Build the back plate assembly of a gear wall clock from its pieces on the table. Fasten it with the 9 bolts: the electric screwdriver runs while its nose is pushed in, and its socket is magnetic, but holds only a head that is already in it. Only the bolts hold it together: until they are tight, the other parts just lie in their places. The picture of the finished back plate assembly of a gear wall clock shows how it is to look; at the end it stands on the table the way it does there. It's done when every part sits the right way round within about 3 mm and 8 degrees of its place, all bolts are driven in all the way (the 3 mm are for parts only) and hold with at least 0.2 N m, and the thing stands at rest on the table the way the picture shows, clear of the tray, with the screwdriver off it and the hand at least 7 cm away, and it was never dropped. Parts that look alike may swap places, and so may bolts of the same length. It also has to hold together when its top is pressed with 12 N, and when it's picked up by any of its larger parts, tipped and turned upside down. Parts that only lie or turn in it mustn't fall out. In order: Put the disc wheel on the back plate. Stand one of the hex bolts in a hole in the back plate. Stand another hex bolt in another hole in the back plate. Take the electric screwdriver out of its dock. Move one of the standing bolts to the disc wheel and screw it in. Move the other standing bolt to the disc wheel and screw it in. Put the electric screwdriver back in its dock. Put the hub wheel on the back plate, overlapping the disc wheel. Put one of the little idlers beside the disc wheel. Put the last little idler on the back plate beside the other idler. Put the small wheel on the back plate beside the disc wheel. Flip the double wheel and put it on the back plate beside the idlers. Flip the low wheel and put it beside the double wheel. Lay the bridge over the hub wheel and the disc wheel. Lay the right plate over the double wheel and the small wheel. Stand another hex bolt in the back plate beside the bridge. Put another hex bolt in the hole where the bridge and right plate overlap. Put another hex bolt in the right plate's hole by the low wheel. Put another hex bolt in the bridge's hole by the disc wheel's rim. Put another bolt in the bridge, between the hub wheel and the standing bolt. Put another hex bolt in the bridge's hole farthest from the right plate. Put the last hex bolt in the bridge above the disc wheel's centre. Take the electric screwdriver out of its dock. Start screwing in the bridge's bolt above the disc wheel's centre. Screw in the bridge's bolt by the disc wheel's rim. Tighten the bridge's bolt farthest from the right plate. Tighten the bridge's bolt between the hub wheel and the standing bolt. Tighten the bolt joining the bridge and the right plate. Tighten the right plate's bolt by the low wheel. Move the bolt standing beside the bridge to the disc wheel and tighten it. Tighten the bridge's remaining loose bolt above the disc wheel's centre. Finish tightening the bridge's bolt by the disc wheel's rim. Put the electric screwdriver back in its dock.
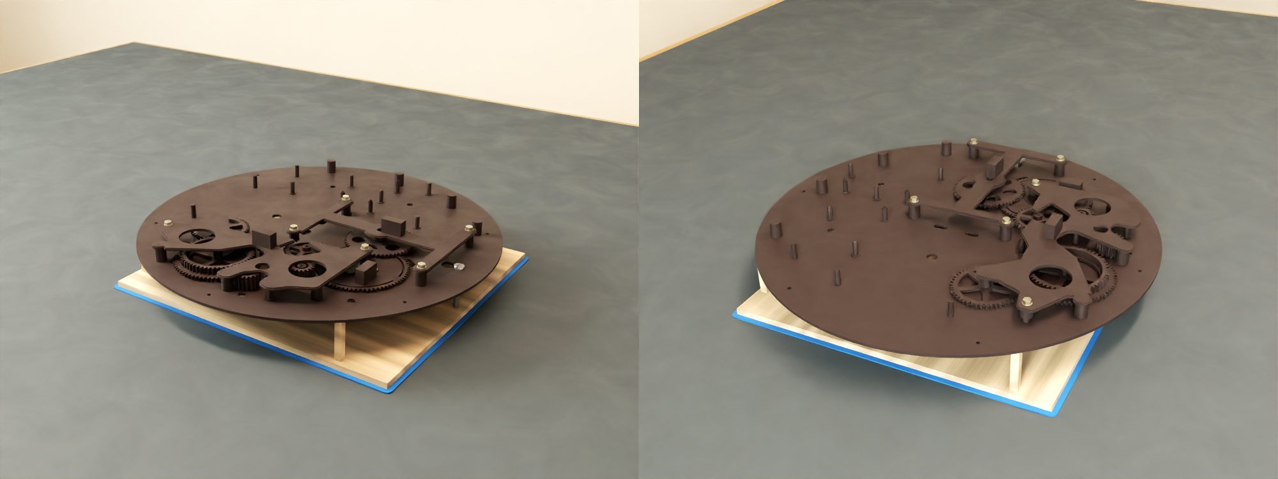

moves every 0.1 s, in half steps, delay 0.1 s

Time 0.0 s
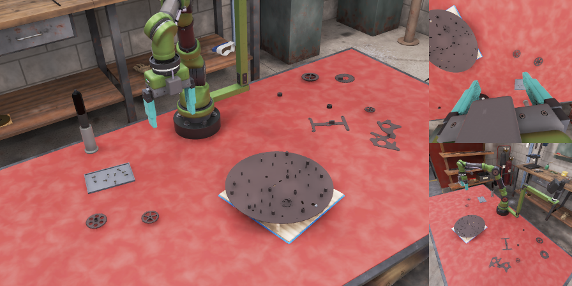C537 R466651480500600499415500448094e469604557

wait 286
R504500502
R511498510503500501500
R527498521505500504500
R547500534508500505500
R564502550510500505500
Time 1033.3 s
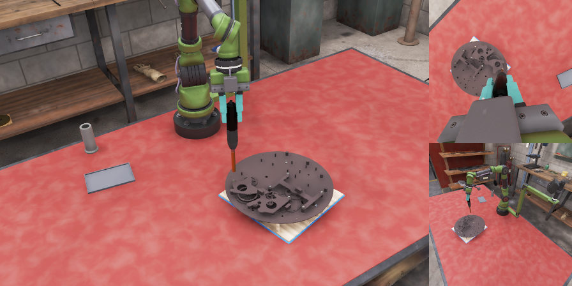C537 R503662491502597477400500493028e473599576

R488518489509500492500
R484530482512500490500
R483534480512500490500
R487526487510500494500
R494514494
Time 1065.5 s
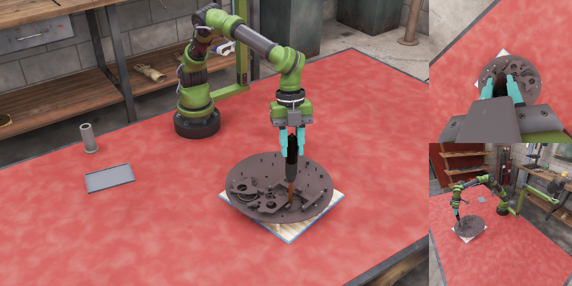C537 R539674469504597477400502492028e489614543

hold
hold
R501498502
hold
hold
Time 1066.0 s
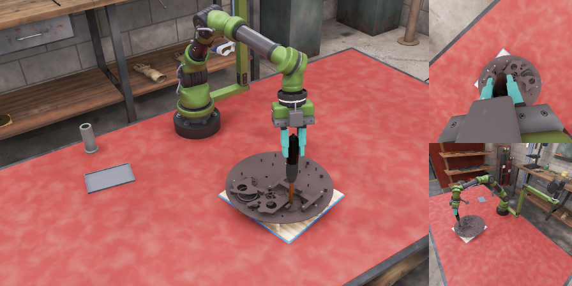C537 R540674469503597477400501492028e490615543

R500500500
R500502500
R500504500
R500506500
R500508500
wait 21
R500508500
hold
hold
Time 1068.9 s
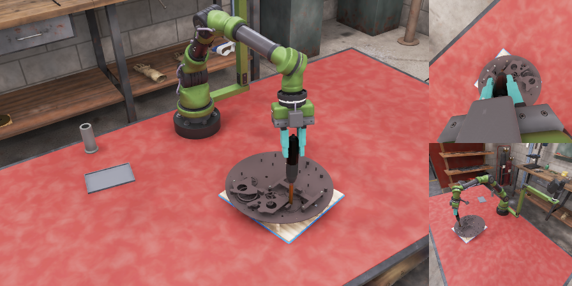C537 R540674469503597477400501492028e490615543

hold
hold
hold
hold
hold
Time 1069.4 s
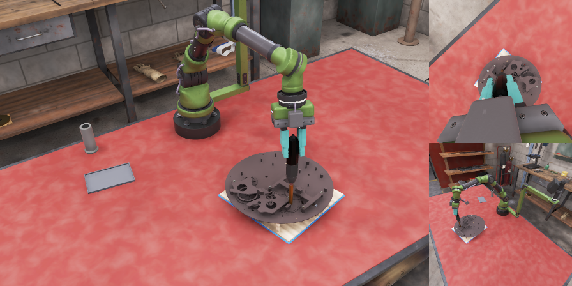C537 R540674469503597477400501492028e490615543

hold
hold
hold
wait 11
R500508500
R498510501
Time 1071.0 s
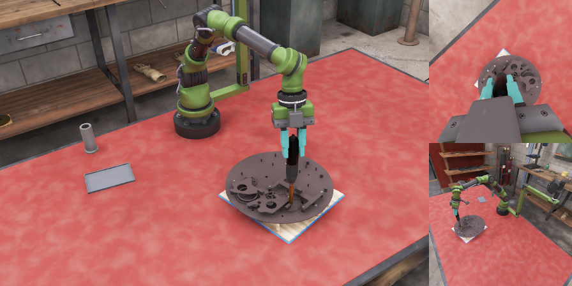C537 R540674469503597477400501492028e490615543

hold
hold
hold
hold
hold
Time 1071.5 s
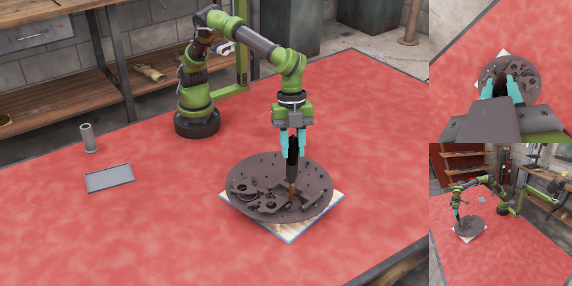C537 R540675469503597477400502492028e490614543

hold
hold
hold
hold
hold
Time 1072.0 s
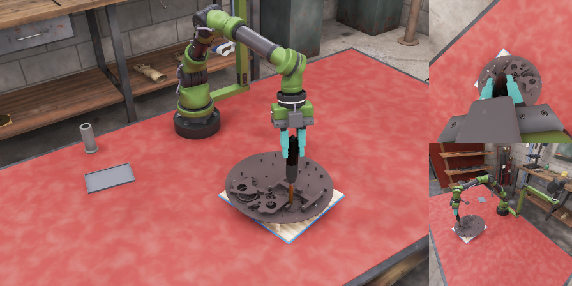C537 R540675469503597477400502492028e490614543

hold
hold
R500508500
hold
R502510499
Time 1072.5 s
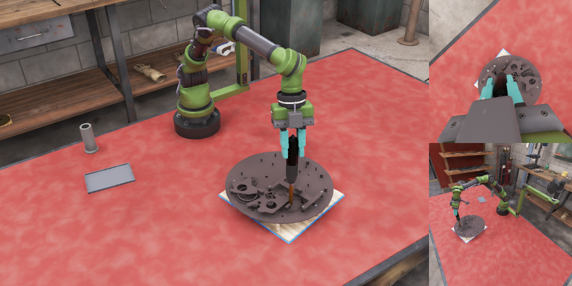C537 R540675469503597477400502492028e490615543

hold
R500510500
R501510502
hold
R500510500
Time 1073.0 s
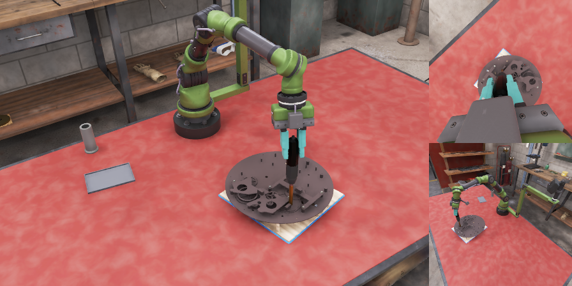C537 R540675469503597477400501492028e490615543

hold
hold
hold
hold
hold
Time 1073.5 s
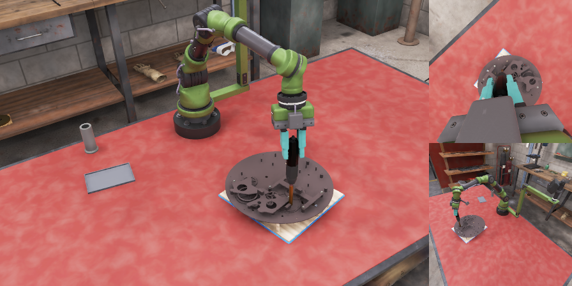C537 R540675469503597477400501492028e490615543

hold
hold
hold
hold
hold
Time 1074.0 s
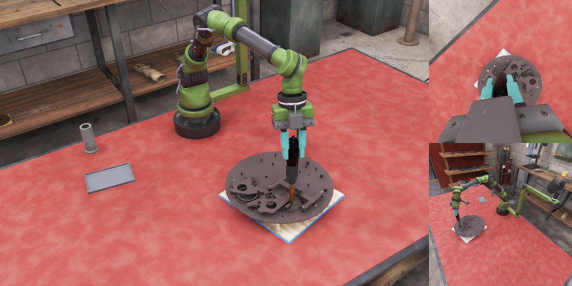C537 R540675469503597477400501492028e490615543

hold
hold
hold
hold
hold
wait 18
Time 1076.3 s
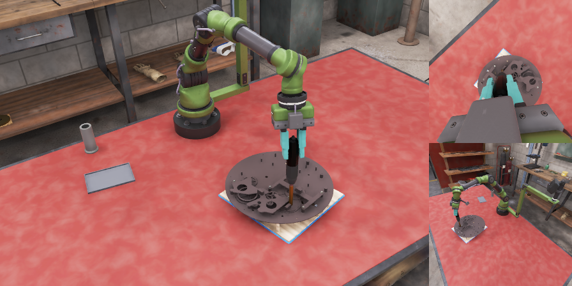C537 R540675469503597477400501492028e490615543

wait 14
R500504500
R500496500
R500484500
R500470500
R499460506
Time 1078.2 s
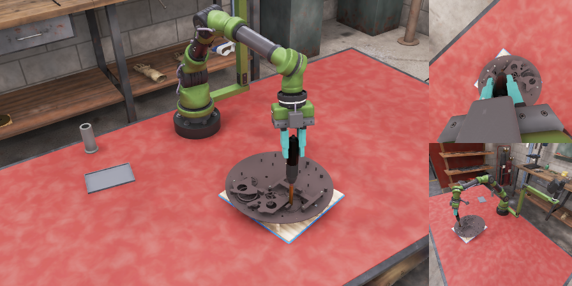C537 R540673469503597477400501492028e490615543

R499470510499502503500
R498484515
R500494519498500501500
R500502514
R499508506
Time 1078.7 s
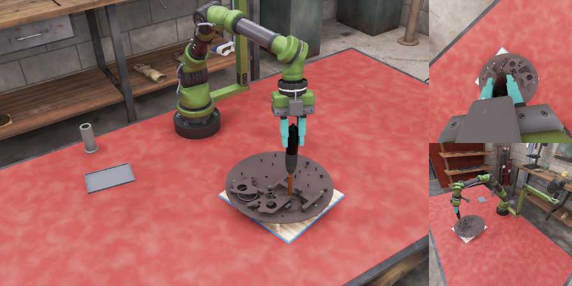C537 R540668472502597476400500493028e490612546

R498508501
hold
hold
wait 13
R499500503497500499500
R500500504
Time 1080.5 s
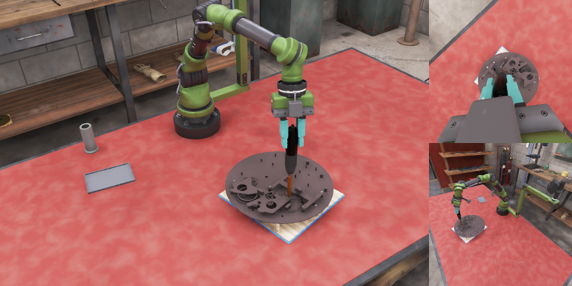C537 R540670473502597476400500493028e489612547

hold
hold
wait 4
R500504500
R500508500
R498508501
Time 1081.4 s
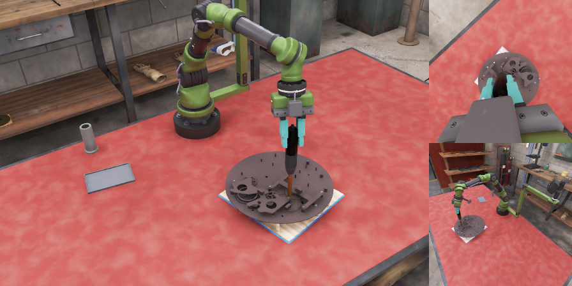C537 R540671473502597475400500493028e489611547

R498506501
R500508500
R500510500
hold
R500508500
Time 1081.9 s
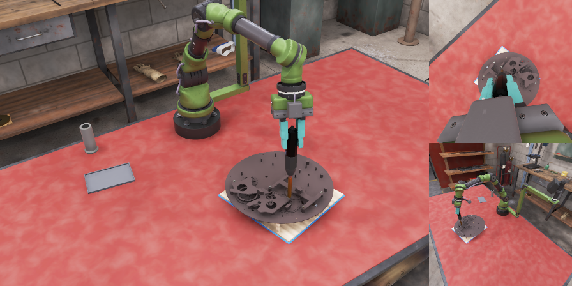C537 R539671473502597475400500493028e489611547

hold
R500506500
hold
R501508502
hold
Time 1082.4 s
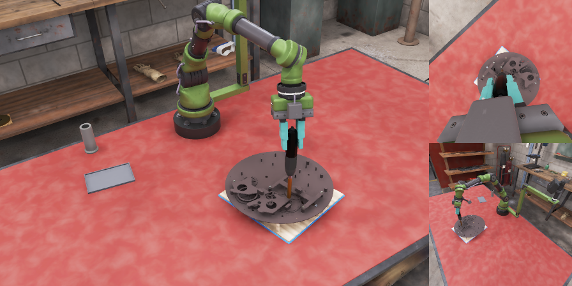C537 R540672473502597475400500493028e489611547

R501508502
R500510500
hold
R500510500
R500510500
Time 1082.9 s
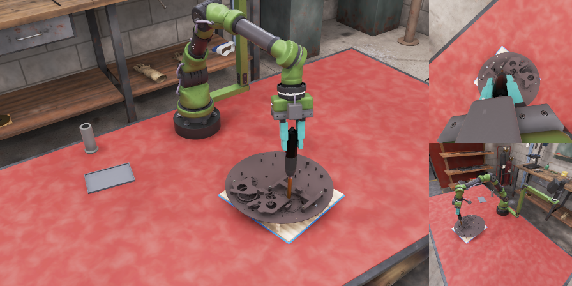C537 R540672473502597475400500493028e489611547

hold
R500510500
hold
hold
hold
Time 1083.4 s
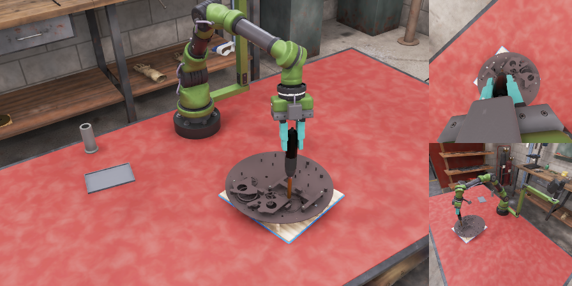C537 R540672473502597475400500493028e489612547

hold
hold
hold
hold
hold
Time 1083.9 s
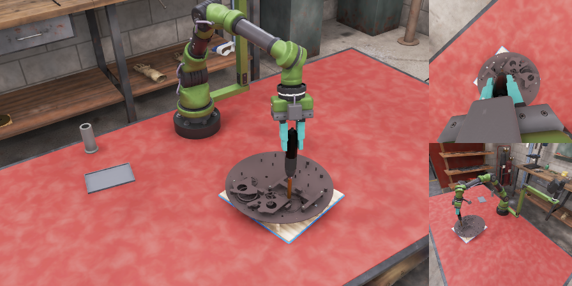C537 R540673473502597475400500493028e489612547

hold
hold
hold
hold
hold
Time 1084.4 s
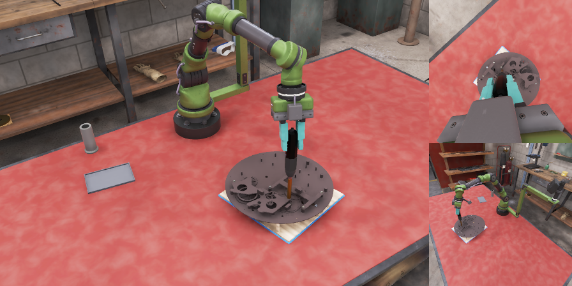C537 R540673473502597475400500493028e489612547

hold
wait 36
R501502502
R501492502
R503478498
R509464492
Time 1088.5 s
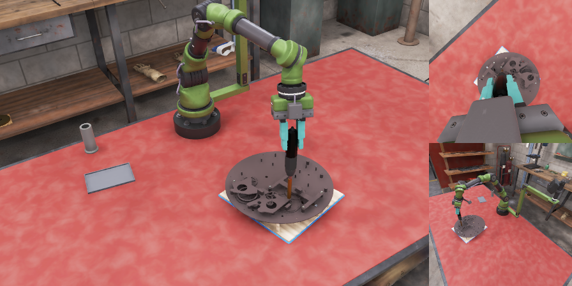C537 R540671473502597475400500493028e489612547

R520466476
R528480461
R531498459500500500500
R530510465
R520516476501500502500
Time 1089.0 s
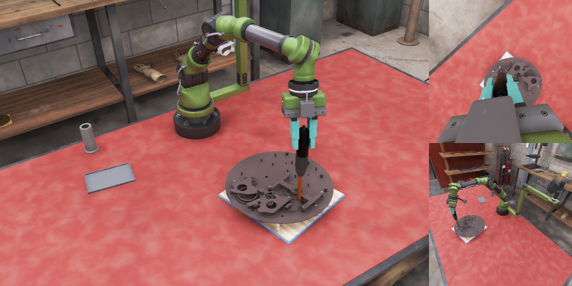C537 R547668464502597476400500493028e498621538

R510516489
R505510497
hold
R500498500
hold
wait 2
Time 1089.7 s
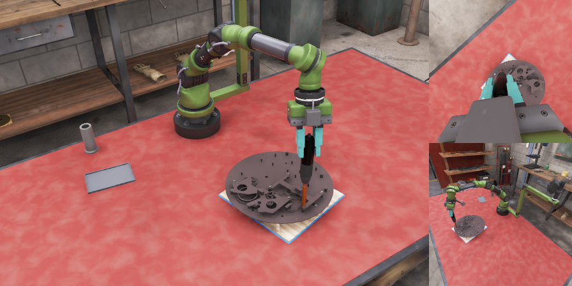C537 R548670463501597476400499493028e500624537

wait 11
R500500500
R500502500
hold
hold
hold
hold
hold
hold
R502498499
hold
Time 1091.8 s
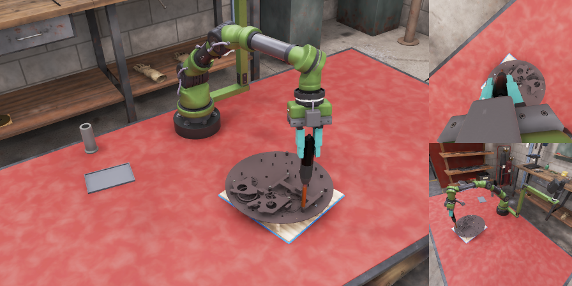C537 R548670463501597476400499493028e500624536

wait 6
R501500502
R501504502
R501508502
R500506500
R500508500
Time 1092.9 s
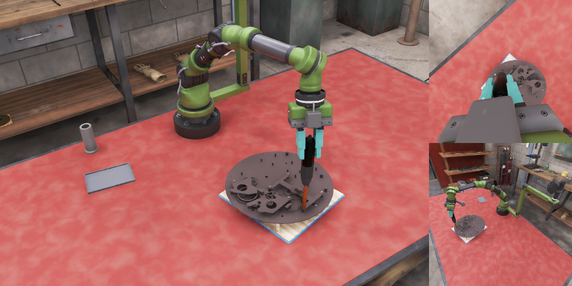C537 R548671463501597476400499493028e500624537

hold
R500508500
hold
R499508498
hold
R499510498
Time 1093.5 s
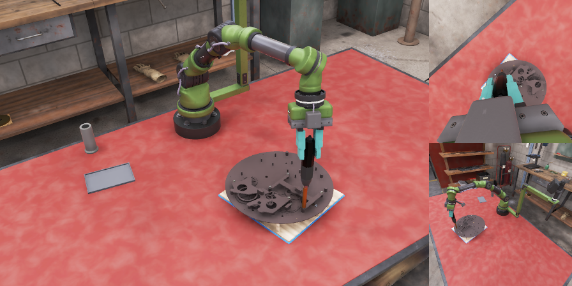C537 R548671463501597476400500493028e499624536

hold
R500510500
R503512501
hold
R502512499
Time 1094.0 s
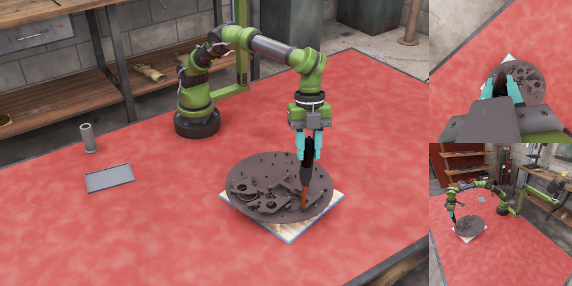C537 R548672463501597476400499493028e499624537

R502514499
hold
R499512498
hold
hold
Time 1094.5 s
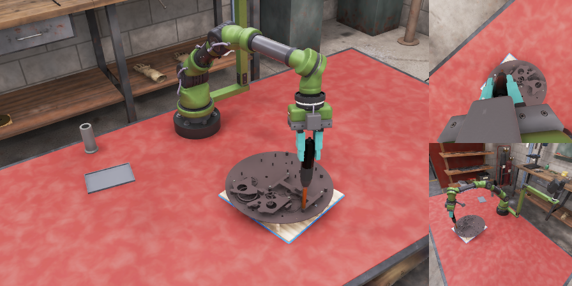C537 R548673463501597476400499493028e499624537

R502510499
hold
hold
hold
hold
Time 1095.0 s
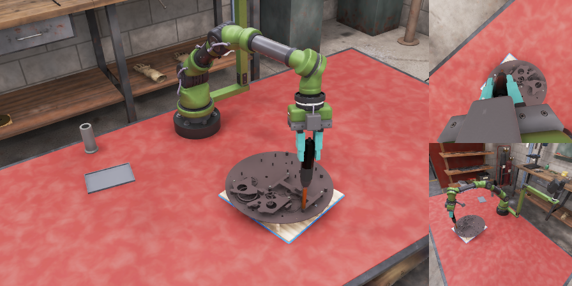C537 R548673463501597476400499493028e499624536

hold
hold
hold
hold
hold
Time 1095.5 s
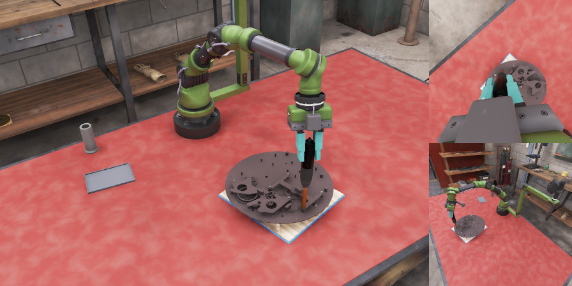C537 R548673463501597476400499492028e499624536

hold
hold
hold
hold
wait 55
R499502498
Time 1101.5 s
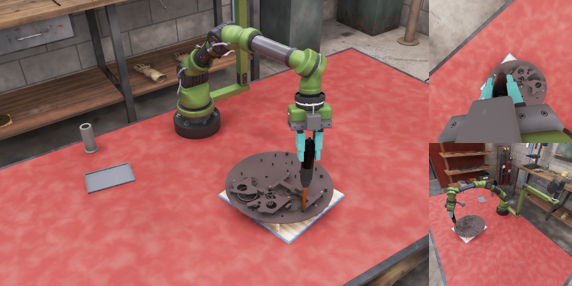C537 R548673463501597476400499493028e499624536

R499490498
R493470500
R482448502
R461436510
R441440518
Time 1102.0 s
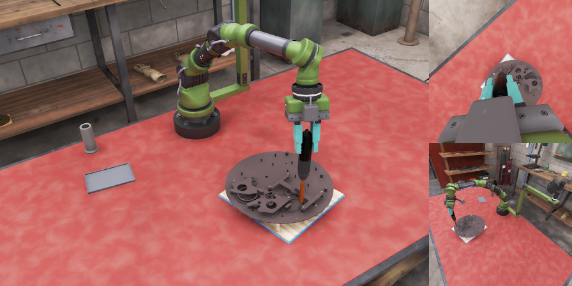C537 R544663464501597476400499493028e497622538

R420456527
R404472532e424438552
R398486533
R398494533
R400498537
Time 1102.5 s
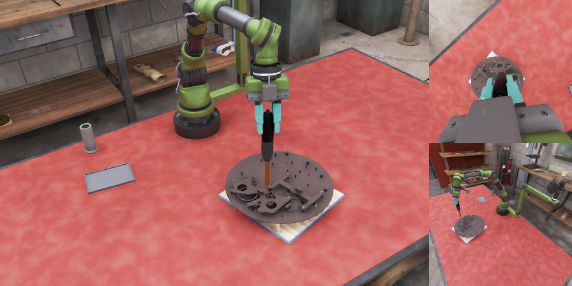C537 R519657472501597476400500493028e480606553

R402496540
R402498543
R402500543
R404500543
R408500546
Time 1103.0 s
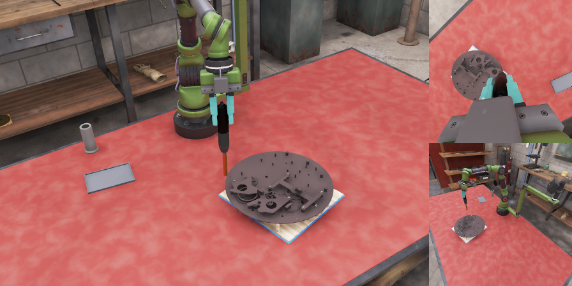C537 R489657485501597476400499493028e471599572

R409500550
R406498554
R406496554
R408496553
R409496555
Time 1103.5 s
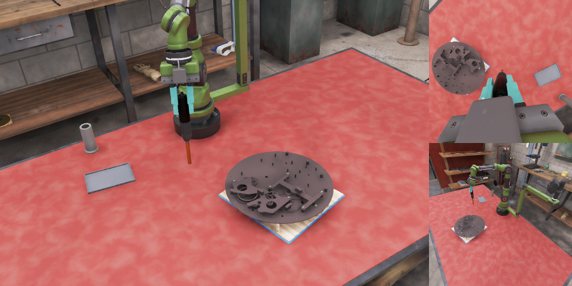C537 R466657498501597476400499493028e471598589

R413498557
R410498556
R406498554500502500500
R407498556500504500500
R411500561501504502500
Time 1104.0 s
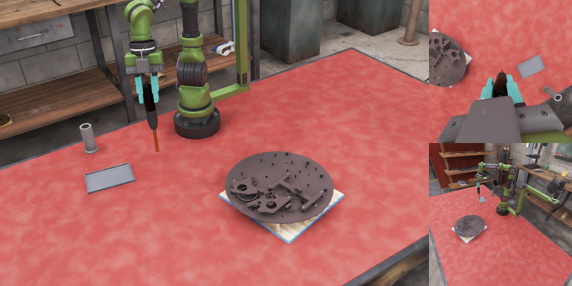C537 R441657514501597476400499494028e472599599

R409500562501504502500
R406500561500504500500
R407500558500504500500
R408500557500504500500
R409502555501504502500
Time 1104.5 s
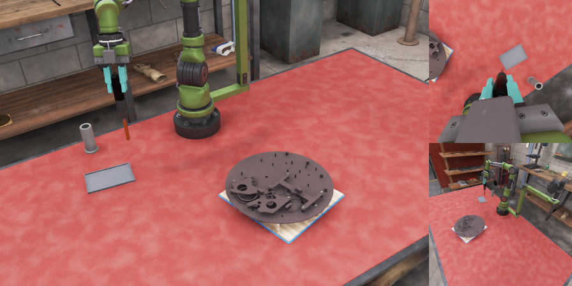C537 R416657531500597476400499498028e471599600

R409504550501504502500
R407502551500504500500
R406498554500504500500
R408496557501504502500
R415496556501504502500
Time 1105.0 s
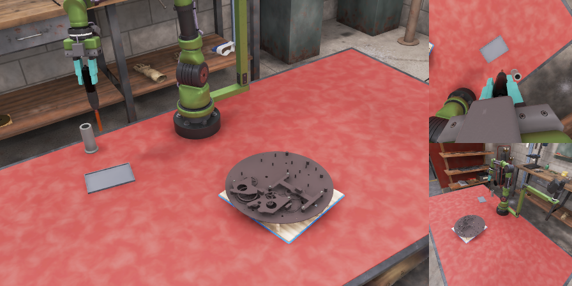C537 R389658548499597476400499502028e464598587

R430496546500504500500e465508432
R447498536
R469500519e483508458
R487506513501502502500
hold
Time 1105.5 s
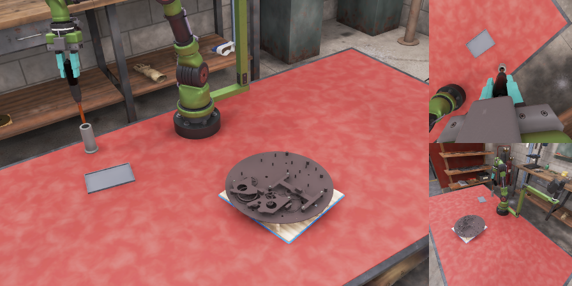C537 R379658555498597476400499503028e457600574

hold
hold
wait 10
R500500500
R498504501
R500512500
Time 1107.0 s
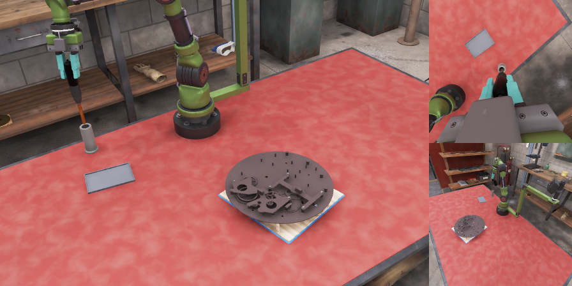C537 R379659555498597476400499504028e457600574

R502520499
R501530497
R501546497e497504483
R501560497
R501566497
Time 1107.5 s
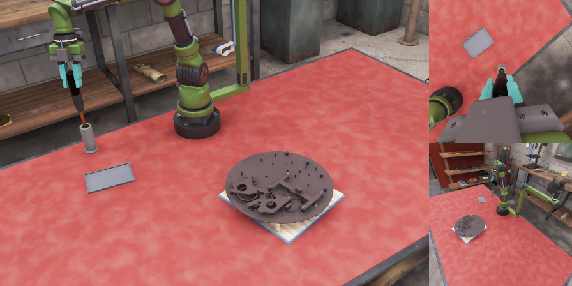C537 R379670554498597476400499504028e456601571

R498562501e487510472
R498544504
R499526503500500500500e492508476
R501518502
R501516502
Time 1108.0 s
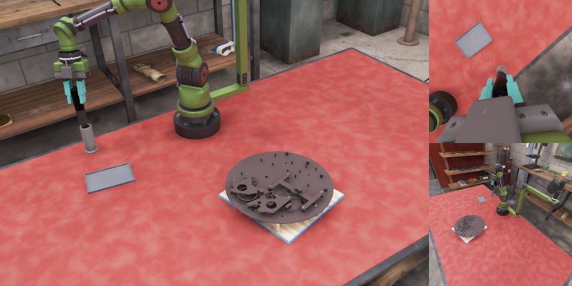C537 R379682554498597476400499504028e454603565

R499512503
R501510502500500500522
hold
R498502501
hold
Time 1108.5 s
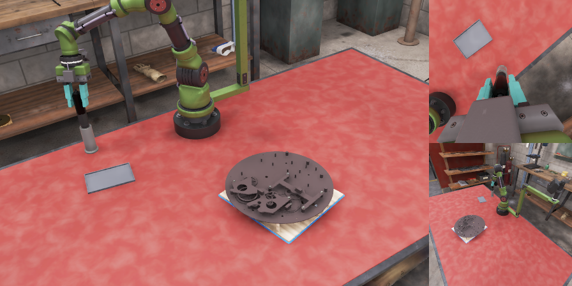C537 R379684554498597476400499504050e453603564

hold
hold
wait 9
R500496500
R500490500
R500482500
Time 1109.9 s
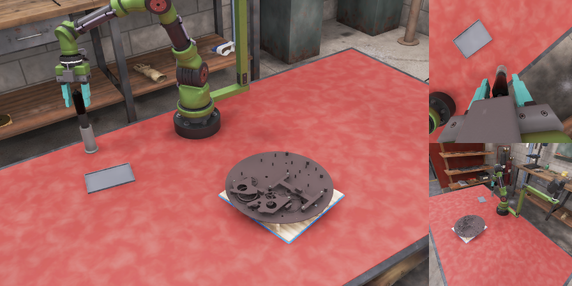C537 R379683554498597476400499504050e454603564

R500470500
R500456500
R500444500
R500438500
R497436499
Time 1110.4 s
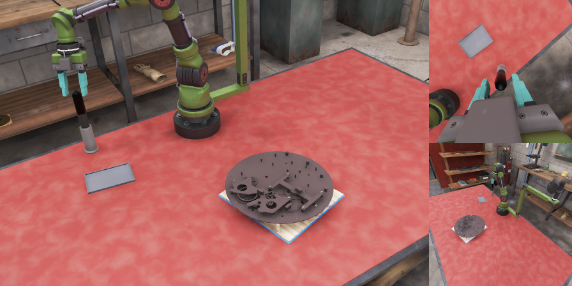C537 R379670554498597476400499504050e456601569

R499436498
R502446499
R502458499
R500472500
R500484500
